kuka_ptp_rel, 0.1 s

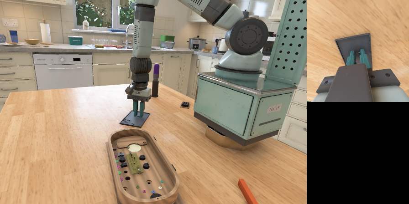R joints 41 54 -4 123 46 5 44, 266 -293 20, 0 0 -100, -73 68 0, 18. Camera 606 414 370, -47 -81 -35, -87 48 7

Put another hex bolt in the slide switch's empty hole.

PTP_REL {A1 0.27, A2 0.13, A3 0.34, A4 0.12, A5 0.01, A6 -0.37, A7 -0.09}
